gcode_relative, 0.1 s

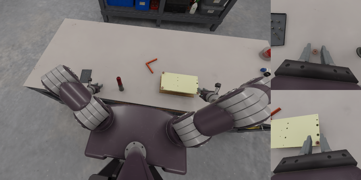R 418 -439 153, 71 7 -70, 9 -100 0, 28. L 385 404 29, 71 -8 -70, -11 -99 0, 36. Base. Camera 0 9 938, 39 6 -92, 16 -99 0

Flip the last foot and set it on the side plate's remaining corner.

T2 G91 G1 X-0.5 Y0.5 Z-0.6
